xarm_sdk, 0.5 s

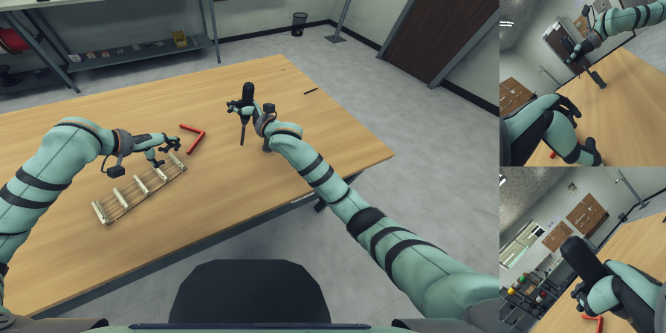R 579 60 251, 23 97 1, 96 -22 -16, 0, tips 12 39 98, 19 36 103, 3 25 97. L 450 232 170, 6 -20 -98, -76 63 -18, 25, tips 14 -13 91, 13 -65 92, 5 -36 62. Base. Head 0 48. Camera 145 2 579, 55 0 -83, 0 -100 0
right.set_servo_cartesian([579.2, 60.0, 251.4, -87.6, -80.5, -15.5])
right.set_gripper_position(0)
right.move_thumb(12.1, 39.3, 98.4)
right.move_index(19.1, 35.5, 103.1)
right.move_middle(2.9, 25.1, 97.0)
left.set_servo_cartesian([450.1, 232.4, 170.3, -169.8, -6.8, -130.9])
left.set_gripper_position(265)
left.move_thumb(13.7, -13.1, 90.6)
left.move_index(13.2, -65.3, 91.7)
left.move_middle(4.9, -36.3, 61.9)
base.move(0.0, 0.0, 0.0)
head.move(0.0, 48.0)

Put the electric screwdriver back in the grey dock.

right.set_servo_cartesian([635.5, -15.5, 279.9, -147.4, -84.3, 33.1])
right.move_thumb(18.0, 58.3, 87.4)
right.move_index(12.4, 22.2, 95.2)
right.move_middle(2.3, 22.4, 94.9)
left.set_servo_cartesian([423.6, 248.6, 238.7, -178.5, -1.3, -125.8])
left.set_gripper_position(268)
left.move_thumb(13.7, -12.9, 90.5)
left.move_index(13.1, -65.4, 91.7)
left.move_middle(4.9, -36.4, 61.7)
base.move(0.0, -0.2, 0.0)
